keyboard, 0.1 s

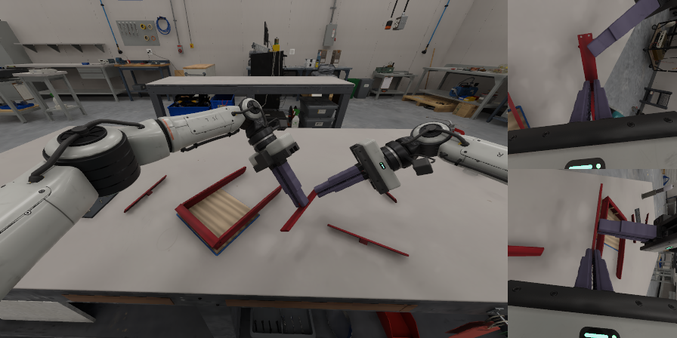R 184 318 349, -80 60 1, -53 -72 45, 4. L 120 317 310, 53 72 -45, 56 -69 -46, 7. Base. Camera 437, 0 57 82, 100 0 0

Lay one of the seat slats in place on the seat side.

R> z15 L> x7
